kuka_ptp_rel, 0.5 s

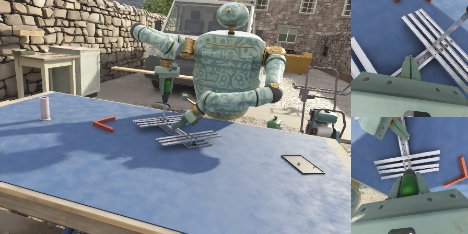R joints 121 47 -111 114 -108 93 -20, 467 -212 185, 0 1 -100, 82 -57 0, 34. L joints 75 9 -84 71 -104 50 -48, 534 -127 46, 5 -71 -70, -100 -7 0, 2. Torso joints 258. Base. Camera 1591 231 457, -90 -31 -31, -35 93 9

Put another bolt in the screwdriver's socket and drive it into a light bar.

R: PTP_REL {A1 2.44, A2 1.17, A3 4.17, A4 -2.08, A5 3.43, A6 1.84, A7 2.88}
R: GRIP(24.5)
L: PTP_REL {A1 0.64, A2 0.21, A3 0.09, A4 0.89, A5 -0.20, A6 0.35, A7 0.86}
L: GRIP(0.0)
